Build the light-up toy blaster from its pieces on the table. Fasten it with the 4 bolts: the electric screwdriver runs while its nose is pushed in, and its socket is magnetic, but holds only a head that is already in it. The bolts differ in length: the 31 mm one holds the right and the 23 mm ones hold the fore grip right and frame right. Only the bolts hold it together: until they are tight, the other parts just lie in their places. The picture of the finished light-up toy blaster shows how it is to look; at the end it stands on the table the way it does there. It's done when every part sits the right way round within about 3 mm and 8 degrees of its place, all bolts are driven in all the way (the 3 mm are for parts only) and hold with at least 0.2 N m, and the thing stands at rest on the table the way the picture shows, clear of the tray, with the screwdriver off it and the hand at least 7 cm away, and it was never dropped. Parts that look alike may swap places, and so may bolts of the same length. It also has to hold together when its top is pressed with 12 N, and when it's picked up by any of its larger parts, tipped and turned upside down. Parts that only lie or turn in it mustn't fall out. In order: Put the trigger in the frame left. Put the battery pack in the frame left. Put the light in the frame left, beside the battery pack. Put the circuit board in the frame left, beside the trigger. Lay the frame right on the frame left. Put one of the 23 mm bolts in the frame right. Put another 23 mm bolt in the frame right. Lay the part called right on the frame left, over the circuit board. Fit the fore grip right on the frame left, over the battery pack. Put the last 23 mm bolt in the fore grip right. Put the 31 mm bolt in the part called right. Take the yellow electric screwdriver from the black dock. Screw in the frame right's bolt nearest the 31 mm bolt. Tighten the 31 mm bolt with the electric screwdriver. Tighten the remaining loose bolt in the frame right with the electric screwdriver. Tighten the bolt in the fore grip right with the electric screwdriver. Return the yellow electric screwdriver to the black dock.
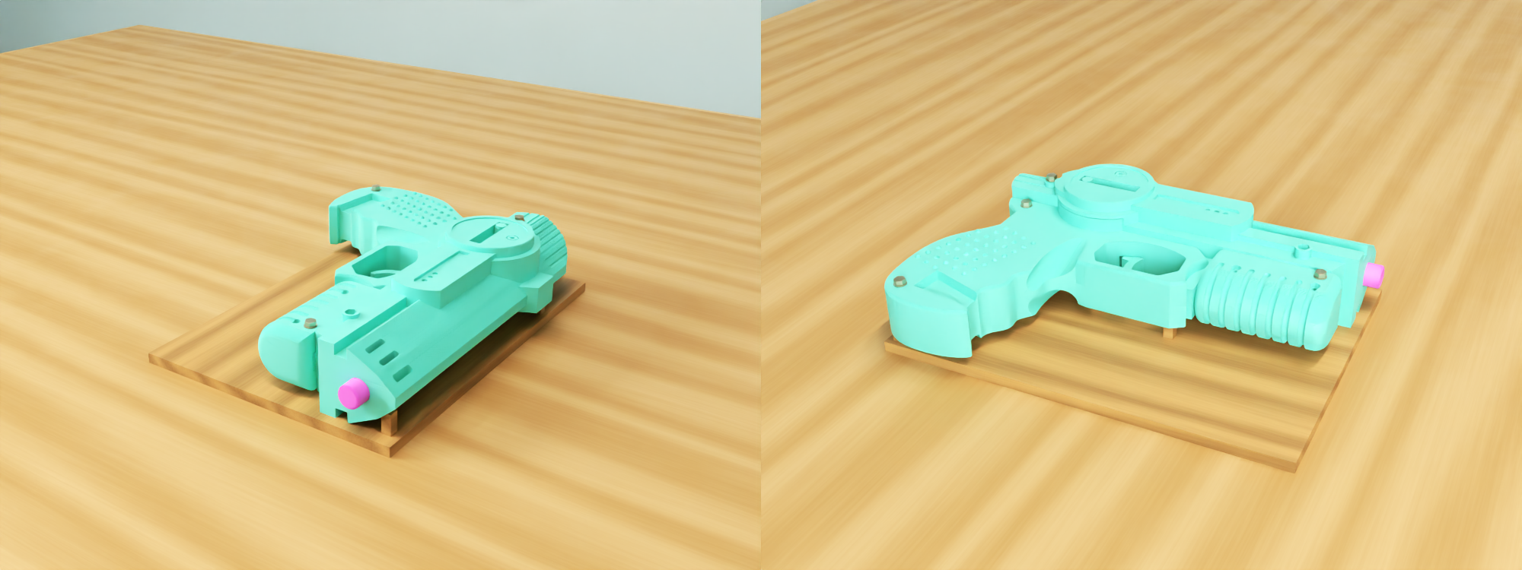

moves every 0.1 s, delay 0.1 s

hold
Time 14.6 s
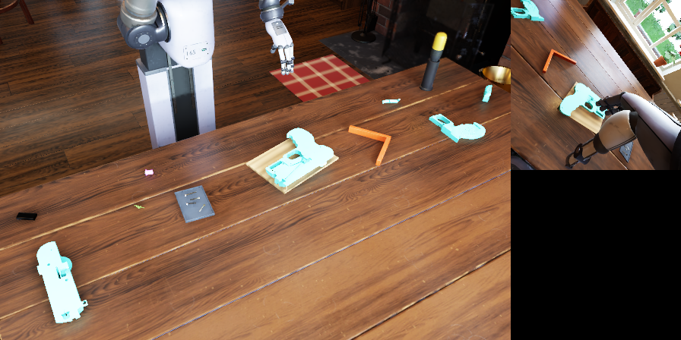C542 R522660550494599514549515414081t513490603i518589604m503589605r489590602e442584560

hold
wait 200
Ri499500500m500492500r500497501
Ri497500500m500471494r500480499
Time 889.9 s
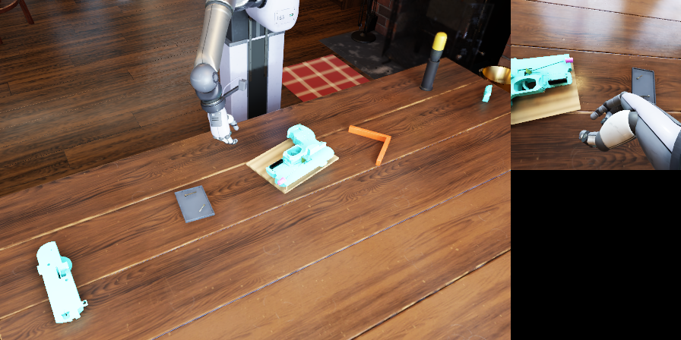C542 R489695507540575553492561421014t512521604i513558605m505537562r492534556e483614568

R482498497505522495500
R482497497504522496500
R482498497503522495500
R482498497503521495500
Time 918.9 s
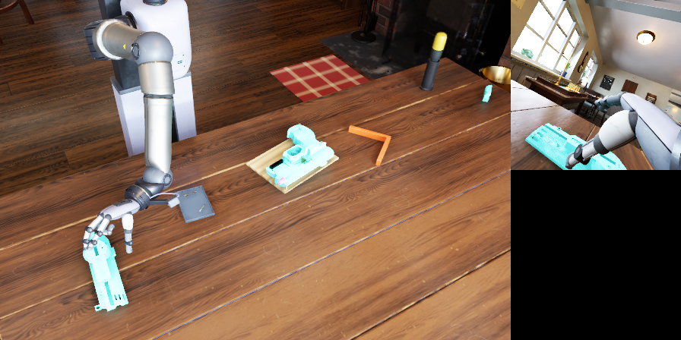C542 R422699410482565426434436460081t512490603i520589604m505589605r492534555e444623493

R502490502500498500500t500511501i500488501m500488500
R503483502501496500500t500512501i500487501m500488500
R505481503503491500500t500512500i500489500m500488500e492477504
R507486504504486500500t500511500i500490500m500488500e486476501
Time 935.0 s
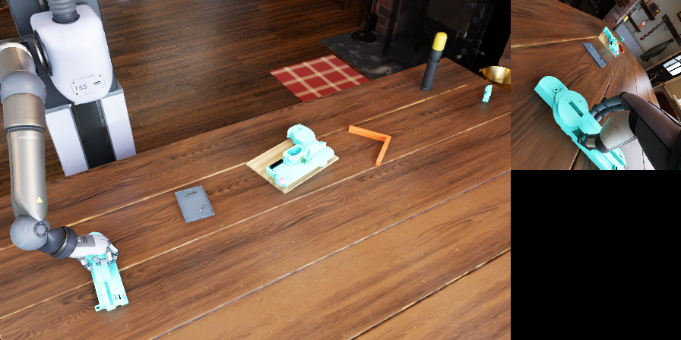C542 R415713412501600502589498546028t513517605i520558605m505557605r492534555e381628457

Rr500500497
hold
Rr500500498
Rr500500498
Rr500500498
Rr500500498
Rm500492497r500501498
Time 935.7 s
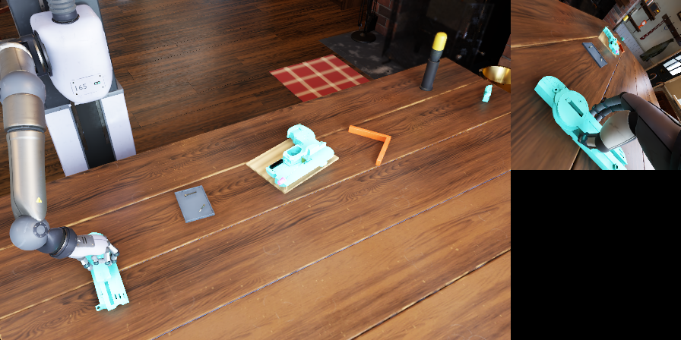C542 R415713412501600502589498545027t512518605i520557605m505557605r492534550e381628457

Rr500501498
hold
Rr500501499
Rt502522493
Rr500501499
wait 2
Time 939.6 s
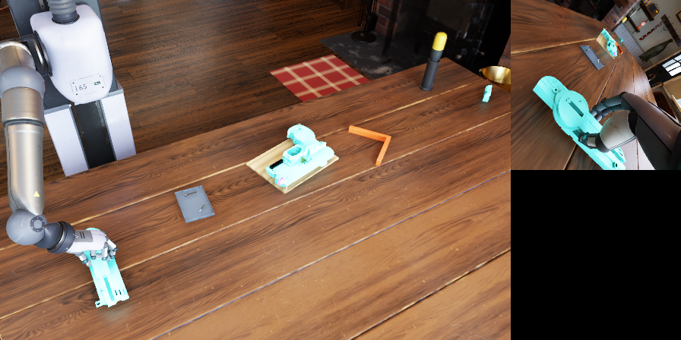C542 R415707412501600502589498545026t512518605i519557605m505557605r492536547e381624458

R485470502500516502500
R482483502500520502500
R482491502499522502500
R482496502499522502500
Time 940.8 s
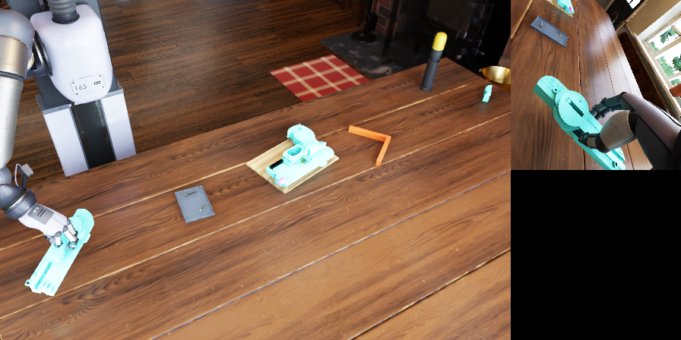C542 R397696412496600502597505475026t512519605i519557605m506558605r492536547e379601470

R482498502500521503500t504521494
R482498501500522502500
R482499501500522502500
R482499501500521502500
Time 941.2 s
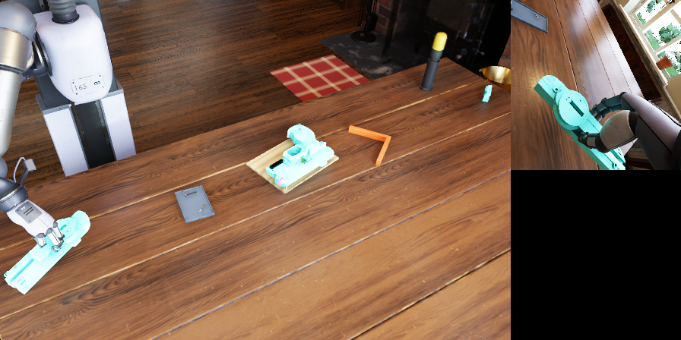C542 R391696412493600503586507450026t513518605i519557605m505557605r492536547e380598473

R483499502501519502500
R486498502500516502500t502522493
R490498502500513502500
R494498502500508501500
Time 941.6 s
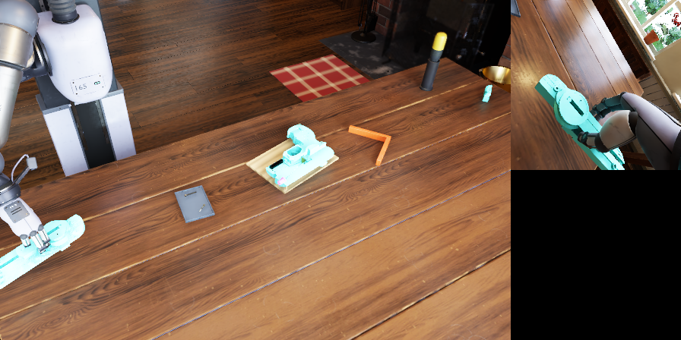C542 R384696412492600506572509431026t513518605i519557605m505557605r492536547e381597475

hold
hold
hold
hold
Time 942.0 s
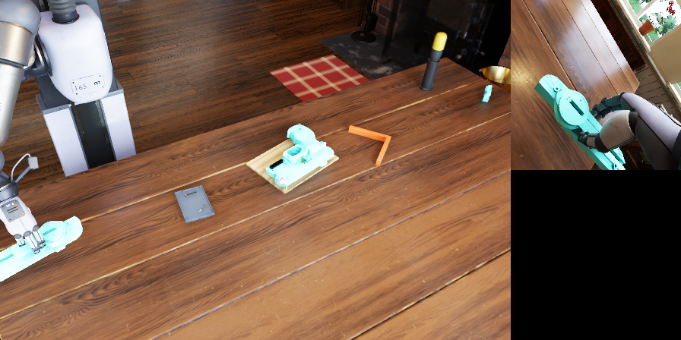C542 R383696412492599506567510426026t513519605i519558605m505557605r492536547e382596476

Rt501521493
Rt501521494
hold
B500501500
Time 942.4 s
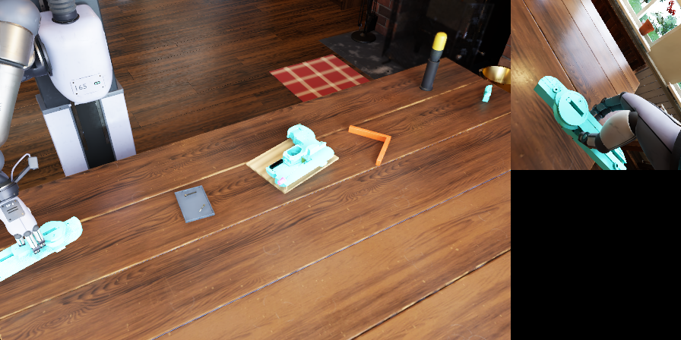C542 R383696412492599506567510426026t513519604i519558605m505557605r492536547e382596476

B500505500
B500511500
B501518500
B501525500
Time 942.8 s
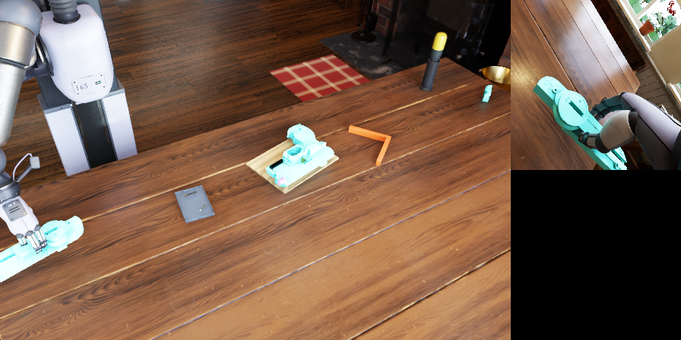C542 R384696413492599506567510426026t512519604i519557605m505557605r492536547e384596477

B501531500
B501537499
B501542499
B502547500
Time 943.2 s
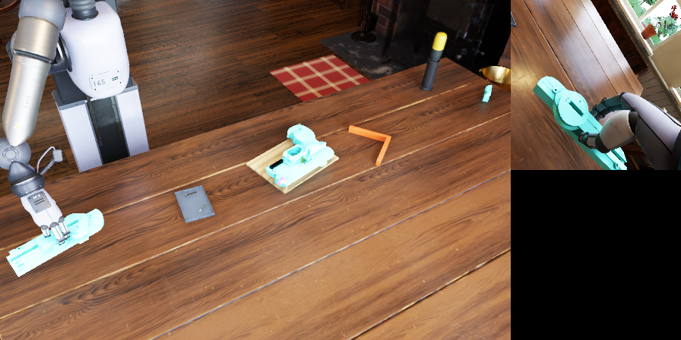C542 R396696419492599506567510426026t512519604i519557605m505557605r492536547e395596484

B502552500
B502557499
B502561499
B502564500
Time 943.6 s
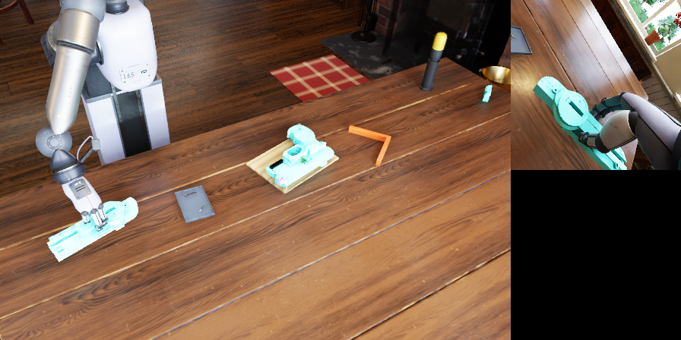C542 R415696430492599506567510426026t512519604i519557605m505557605r492536547e414596494

B502567500
B502570499
B502572499
B502573500
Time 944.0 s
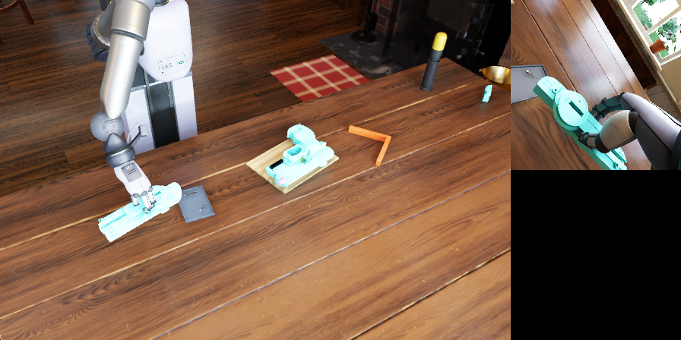C542 R440696443492599506566510426026t512519604i519557605m505557605r492536547e439596508

B502574500
B503574499
B503574499
B502573499
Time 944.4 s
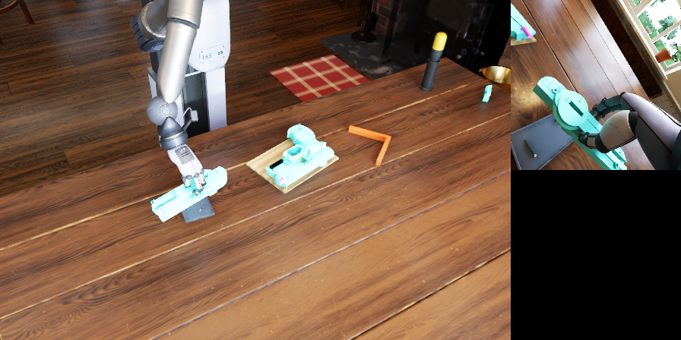C542 R468696459492599506566510426026t512519604i519557605m505557605r492536547e467596522

B502571500
Ri500490497 B502569500
B502566499
B502563499
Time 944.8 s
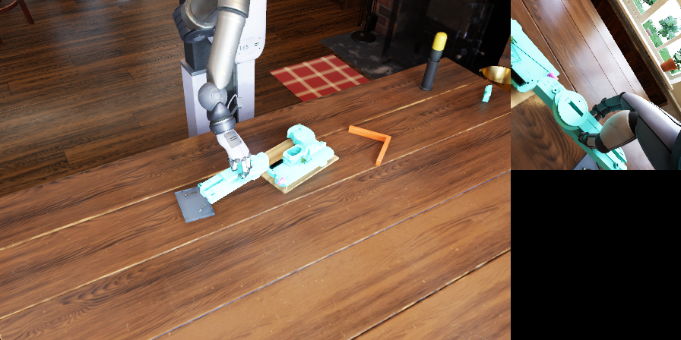C542 R495696473492599506566510426026t512519604i520557605m505557605r492536547e495596537

B502560500
B502556500
B502551499
B502545499
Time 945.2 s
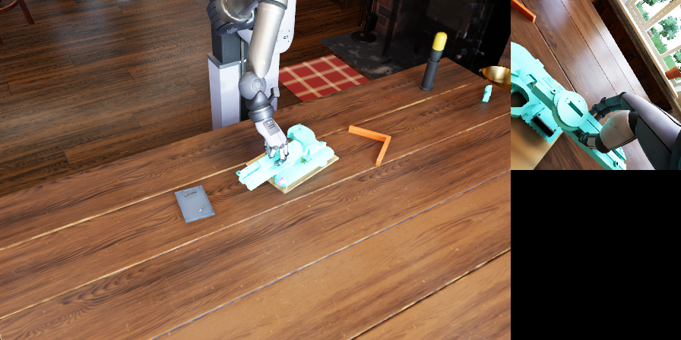C542 R518696485492599506566510426026t512519604i520557605m505557605r492536547e517596549

B501540500
B501535500
B501529500
B501523500
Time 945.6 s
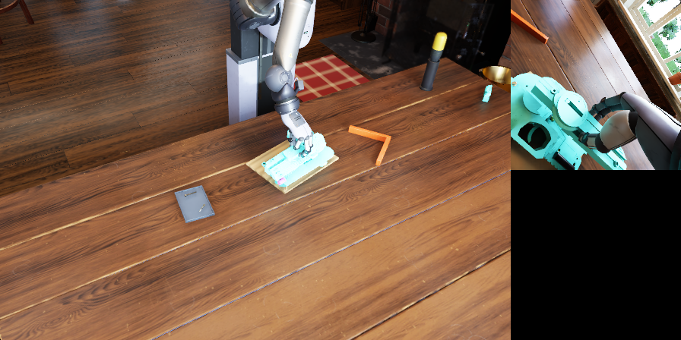C542 R534696494492599506566510426026t512519604i520557605m505557605r492536547e533596558

Rt503521494 B500516500
Ri498490498 B500510500
hold
hold
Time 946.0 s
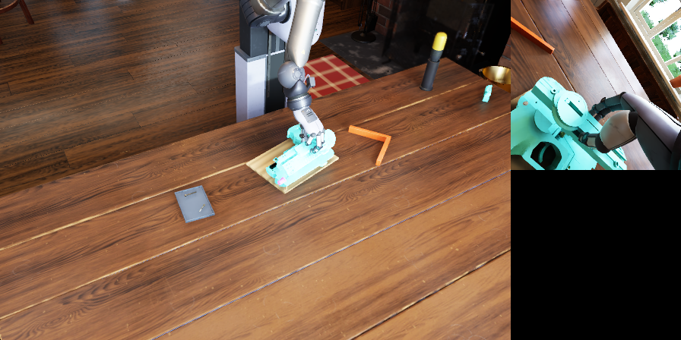C542 R541696497492599506566510426026t512519604i520557605m505557605r492536547e540596561

hold
hold
hold
hold
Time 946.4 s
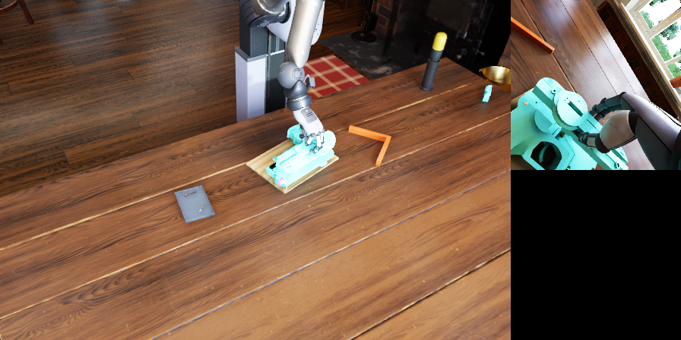C542 R540696497492599506566510426026t512519604i520557606m505557605r492536547e540596561

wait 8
R500499501
R501504501
R501510501
R501513502
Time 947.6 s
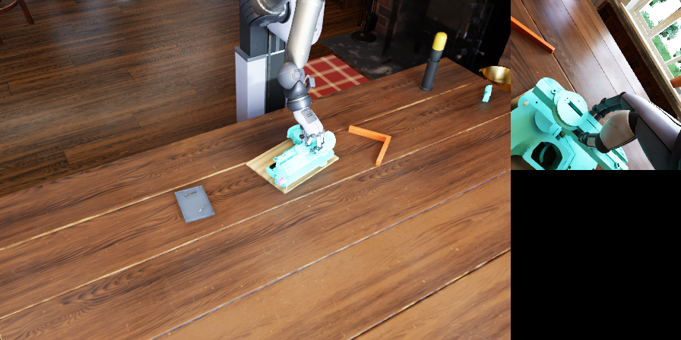C542 R540697497492599506566510426026t512519604i520557606m505557605r492536547e540597561

R500512502
R500507502
hold
hold
